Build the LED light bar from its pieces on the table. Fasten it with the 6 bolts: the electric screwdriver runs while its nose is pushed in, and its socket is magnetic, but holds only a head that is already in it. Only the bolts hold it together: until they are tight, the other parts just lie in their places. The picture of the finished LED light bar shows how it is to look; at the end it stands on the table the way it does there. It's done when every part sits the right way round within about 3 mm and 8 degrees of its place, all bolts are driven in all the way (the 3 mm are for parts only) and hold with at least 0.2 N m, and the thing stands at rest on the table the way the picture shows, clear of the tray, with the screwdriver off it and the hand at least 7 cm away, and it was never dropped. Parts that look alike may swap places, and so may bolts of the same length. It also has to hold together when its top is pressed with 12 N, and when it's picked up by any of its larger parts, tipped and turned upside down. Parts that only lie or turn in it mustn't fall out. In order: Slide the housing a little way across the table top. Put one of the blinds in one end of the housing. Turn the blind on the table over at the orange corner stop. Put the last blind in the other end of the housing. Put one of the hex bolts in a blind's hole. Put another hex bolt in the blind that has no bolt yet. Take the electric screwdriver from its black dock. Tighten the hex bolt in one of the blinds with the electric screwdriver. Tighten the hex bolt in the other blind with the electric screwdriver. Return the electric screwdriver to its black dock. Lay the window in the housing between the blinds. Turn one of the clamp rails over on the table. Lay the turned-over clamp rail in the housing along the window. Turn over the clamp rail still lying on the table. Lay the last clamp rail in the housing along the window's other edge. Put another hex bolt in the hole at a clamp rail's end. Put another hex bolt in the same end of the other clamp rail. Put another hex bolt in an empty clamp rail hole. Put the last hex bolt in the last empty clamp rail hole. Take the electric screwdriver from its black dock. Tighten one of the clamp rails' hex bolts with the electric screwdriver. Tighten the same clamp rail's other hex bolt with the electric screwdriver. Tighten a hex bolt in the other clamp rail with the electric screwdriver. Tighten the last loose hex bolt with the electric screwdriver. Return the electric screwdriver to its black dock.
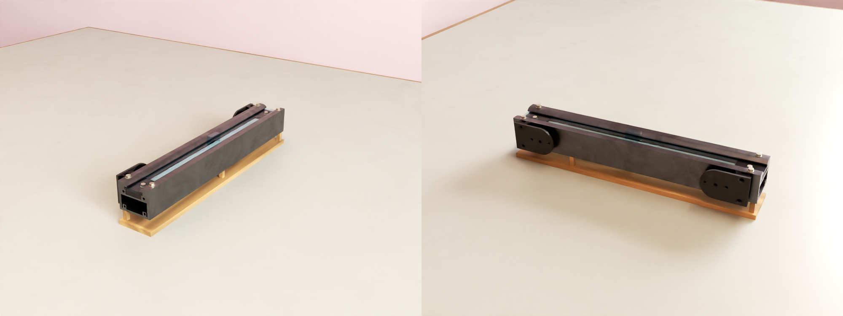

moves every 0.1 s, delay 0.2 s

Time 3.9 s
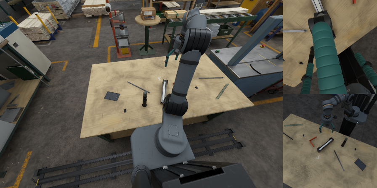C556 R564618402499600500598501518128e551546344

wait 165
R500504500500497500500
R499509501500493500493
R499516502500487500500
R499523503500481500489
R499528503500478500500
R499531502500476500495
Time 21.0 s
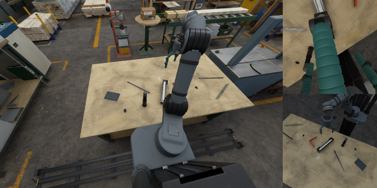C556 R564621402499600500597501526126e551546344

R499531502500476500500
R499531502501476500494
R500531502501476500500
R501532501500476500496
R499531502500476500500
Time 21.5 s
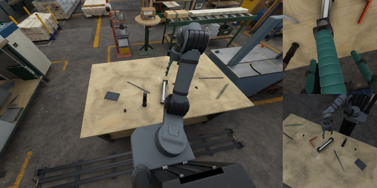C556 R563637403500600499577501564109e552548348

R497529503501476500496
R497529502501476500500
R499531502500476500495
R499531503500476500500
R499530504500476501495
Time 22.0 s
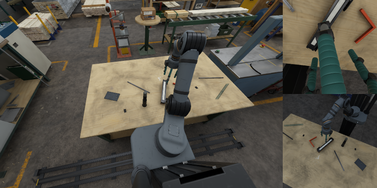C556 R562656404500600499535501594097e554553354

R499529503501476500500
R498529502501476500500
R498531501501478500497
R499531502501481500500
R500527501500487500500
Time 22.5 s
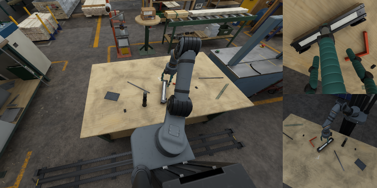C556 R561673406500600499489501599086e556561362

R500520500500494500500
R500512500501498500500
hold
hold
hold
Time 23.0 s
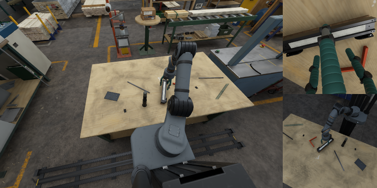C556 R561686406500600500468500595083e557568367

hold
hold
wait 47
R501504498
R504510494500499500500
R505516492
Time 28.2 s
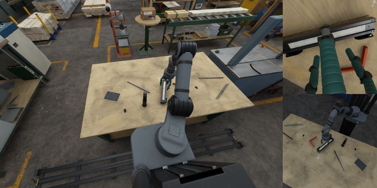C556 R561686406500600500468500595083e557568367

R505521495
R503520497
R501514500500500500500
R500509500
R500507500
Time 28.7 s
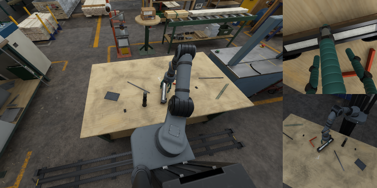C556 R563695403500600500468500595083e559573369

R500508500
R500508500
R500507500
R500507500
R500507501
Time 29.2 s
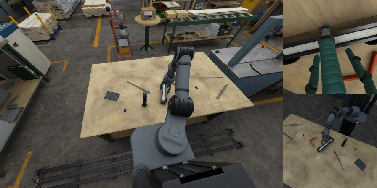C556 R563700403500600500467500595083e559576371

R500507501
R500505500
hold
hold
R500500500500500500478
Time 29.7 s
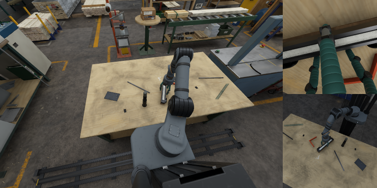C556 R563703403500600500467500595083e559579372

hold
hold
hold
hold
R501500499500500500495
hold
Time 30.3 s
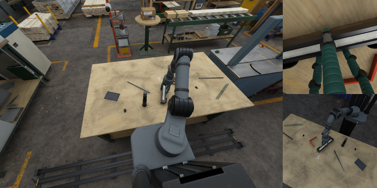C556 R563703403500600500467500595063e559579373

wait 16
R501500497
R502499493
R503499486
R503499481
R503499478
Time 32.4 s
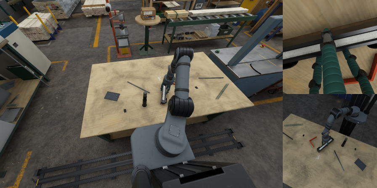C556 R564703403500600500467500595063e559578372

R503499478
R503499481
R502499486
R501500492
R500500496
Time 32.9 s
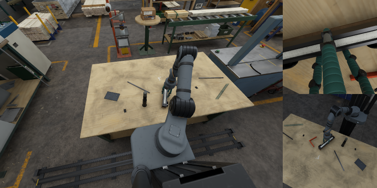C556 R565703393500600501468499595063e562574369

hold
hold
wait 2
R500500498499500501517
hold
hold
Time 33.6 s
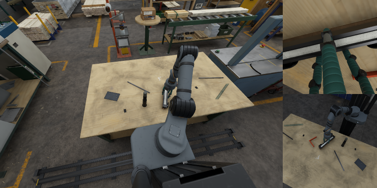C556 R566703390500600500467500595063e562574369

hold
hold
hold
hold
hold
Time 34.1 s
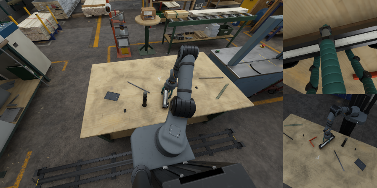C556 R566703390499600499467500595080e563574369

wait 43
R500496500
R501488500
R502478501500501500503
R504468502500503500503
R511470508500509500492
R520483516499517500500
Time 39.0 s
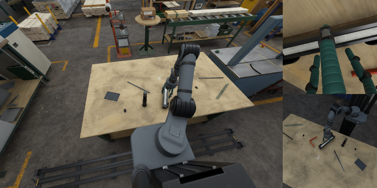C556 R566698390499600500468500595083e562570366

R526495522499523500488
R528500524500524500500
R527501523500523500497
R525501520500521499500
R520500517501517499500
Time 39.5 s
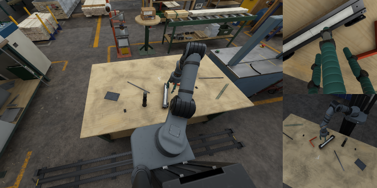C556 R577689399499600499499501600069e568569364

R513499512501512499500
R508499506501507500500
hold
R501500501500500499503
hold
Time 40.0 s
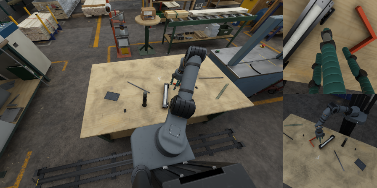C556 R586689407499600499527501596065e573574367

R499500501500500500500
R500500500500500500496
hold
hold
R499500500500500500506
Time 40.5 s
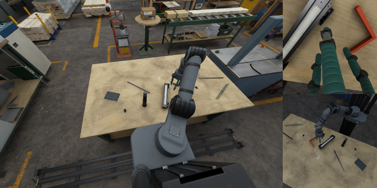C556 R586689407500600499528501596068e572575367

hold
R500500500
hold
B500496500
B500487500
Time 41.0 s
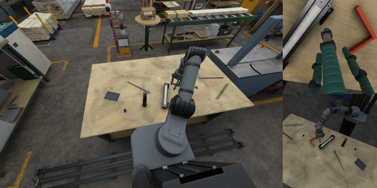C556 R586689407500600499528501596064e572574367

B500475500
B500464500
B500453500
B500446501
B500440501
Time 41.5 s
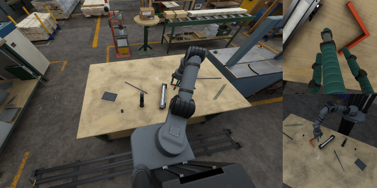C556 R586689407500600499528501596064e573574367

B500437500
B500435500
B500436501
B500439501
B500445500
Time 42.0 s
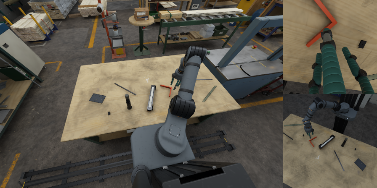C556 R586689407500600499528501596064e572574367

B500453500
B500462500
B500472500
B500483500
hold
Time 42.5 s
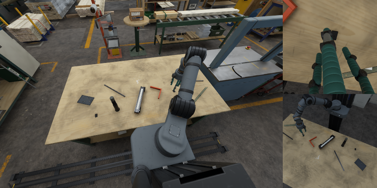C556 R586689407499600499528501596064e572575367

hold
hold
hold
hold
hold
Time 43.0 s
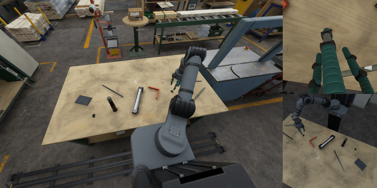C556 R586689407500600499528501596064e573574367

hold
hold
hold
hold
hold
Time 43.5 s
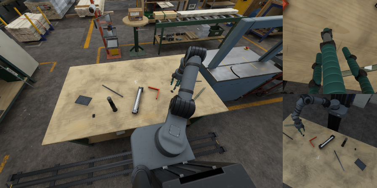C556 R586689407500600499528501596064e572575367

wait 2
R500503500
R500511500
R500518500
R500520500
R501517500
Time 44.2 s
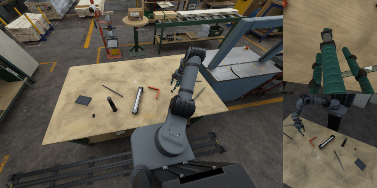C556 R586691407500600499528501596064e573576368

R501509500
hold
hold
hold
hold
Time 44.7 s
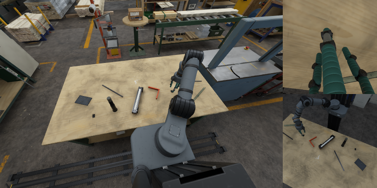C556 R586698407500600499528501596064e573581370

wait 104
R500500500500501500503
R499501500500505500500
R498502499500511500495
R497503499500517500500
R497503499500522500492
R497503499500524500500
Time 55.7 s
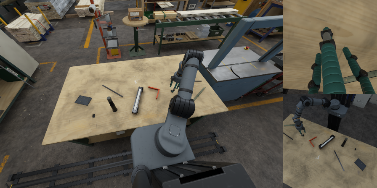C556 R586698407500600499536501593065e573581370

R497503499500524500497
R497503499500524500500
R497503498500525500500
R497504498500524500497
R497504499500523500496
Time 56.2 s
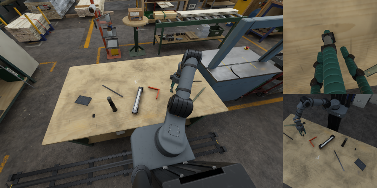C556 R584700406499600499573501569055e572581371

R497507499500519500500
R498511498500514500500
R499513499500507500500
R500511501
R500509501
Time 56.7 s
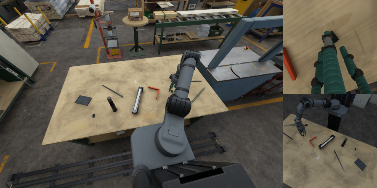C556 R583704405499600499593501536051e571583372

R500508501
R500507500
R500505500501500500488
R500503500
hold
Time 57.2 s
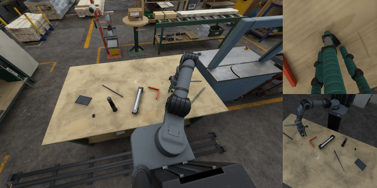C556 R583709405499600499594501535051e571588373

hold
hold
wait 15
R500497500
R499488500
R499476501
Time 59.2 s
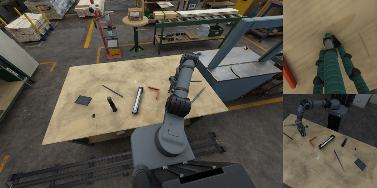C556 R583710405499600500594501535040e571588373

R498463501500501500500
R490460501499502500500
R472469502499505501500
R455481504500508502500
R447492505500509502500
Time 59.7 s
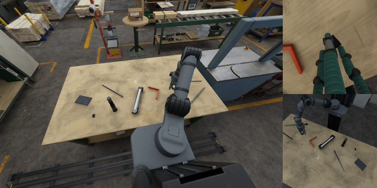C556 R579694406499600500595501533040e568576370

R446497504500509502500
R446497502500510503500
R445495502500510503500
R445496503500509503500
R446497503499509503500
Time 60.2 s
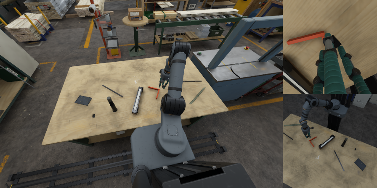C556 R551689407495600501599505515040e550570370

R446496504499510503500
R446496504500510503500
R446497504500509503500
R446496504500509503500
R447495504500510503500
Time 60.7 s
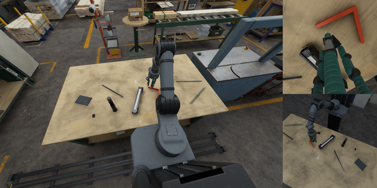C556 R524687409491600502600509498040e532568370

R450499504500509503500
R458509504500507503500
R471518503500505502500
R487521502
R498517501
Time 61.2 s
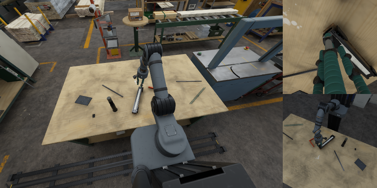C556 R495689411487599503597513481040e515571370

R502508500500500501500
hold
hold
hold
R500500500
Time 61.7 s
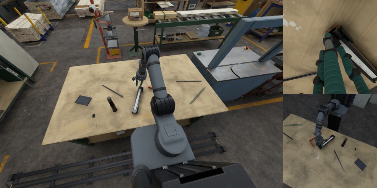C556 R493694411486599503597514480040e512577372

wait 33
R500502500
R500504500
R501505500
R501505499
R501504499
R500502500
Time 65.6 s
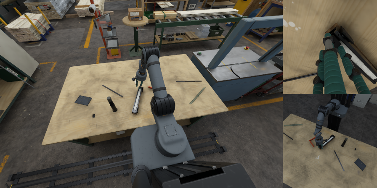C556 R494696411486599502597514480040e512577372

R500501500
R500501500
R500502499
R501502500500499499500
R501501500500499498500
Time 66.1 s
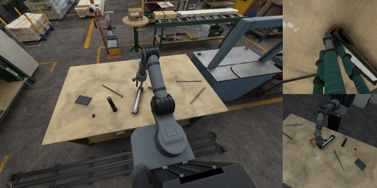C556 R494697411486599503597514480040e512578373

R500501500500500496500
R499502500499500495500
R499503500499500494500
R499503500499500493500
R499502500499500493500
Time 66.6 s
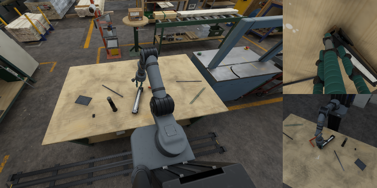C556 R494698411490599502598510480040e510579373

R499502500
hold
hold
hold
hold
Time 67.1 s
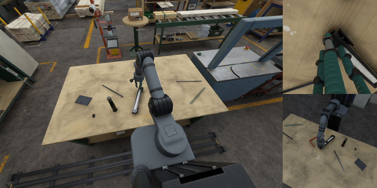C556 R493699411500600500598500480040e505582372

R500501500
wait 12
R500501500500500500505
hold
hold
hold
hold
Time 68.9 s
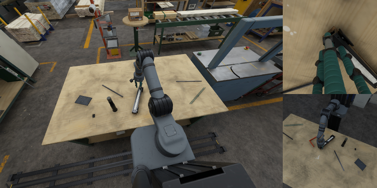C556 R494699411500600501598500480043e505582372

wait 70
R500498500
R500493500
R500487500
R500480500
R501478499
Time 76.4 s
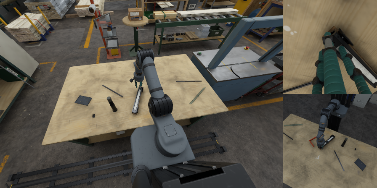C556 R493698411500600501598500480045e505581372

R501482500
R500488500
R500494500
hold
hold
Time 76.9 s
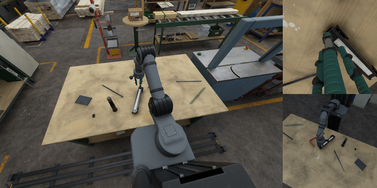C556 R494688411500600501598501480045e506574369

hold
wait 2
B500506500
B500520500
B500536500
R496500500500500499500 B500545500
